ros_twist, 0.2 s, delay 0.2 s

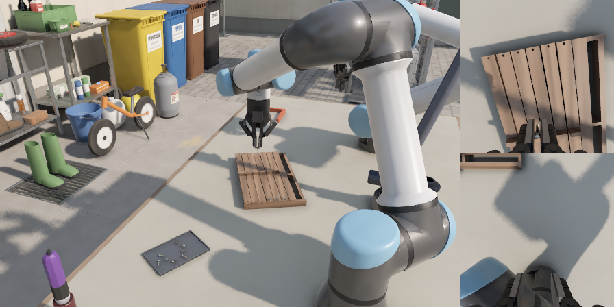R 219 -331 1023, -1 0 -100, 45 -89 0, 30. L 440 -79 875, -3 9 -100, -96 -27 0, 6. Camera 72 1046 1454, 34 -82 -47, -93 -38 -2

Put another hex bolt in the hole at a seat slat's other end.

right_twist: {linear: {x: 0.000, y: 0.000, z: 0.000}, angular: {x: 0.00, y: 0.00, z: 0.00}}
right_gripper: {position: 0.030}
left_twist: {linear: {x: -0.010, y: -0.191, z: -0.051}, angular: {x: 0.34, y: 0.15, z: 0.32}}
left_gripper: {position: 0.005}
